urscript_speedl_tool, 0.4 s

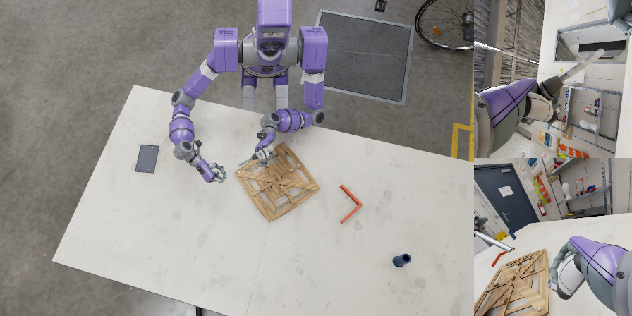R -106 1577 611, 81 58 13, 16 0 -99, 0, tips 18 41 106, 19 54 107, 6 45 63, -10 43 56. L 83 1430 585, 33 24 -91, 63 67 40, 0, tips 35 -64 102, 20 -39 67, 5 -38 66, -9 -35 60. Base. Camera 1689, -3 92 40, 100 3 0

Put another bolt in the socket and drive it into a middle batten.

speedl(in_tool([0.000, 0.000, 0.000, 0.00, 0.00, 0.00]), a=5) # right
rq_move(255) # right
set_thumb([0.000, 0.000, 0.000]) # right
set_index([0.000, 0.000, 0.000]) # right
set_middle([0.000, 0.000, 0.000]) # right
set_ring([0.000, 0.000, 0.000]) # right
speedl(in_tool([0.125, -0.025, 0.005, 0.35, -0.02, 0.01]), a=5) # left
rq_move(255) # left
set_thumb([0.000, 0.000, 0.000]) # left
set_index([0.000, 0.000, 0.000]) # left
set_middle([0.000, 0.000, 0.000]) # left
set_ring([0.000, 0.000, 0.000]) # left
set_base([0.000, 0.000, 0.000])
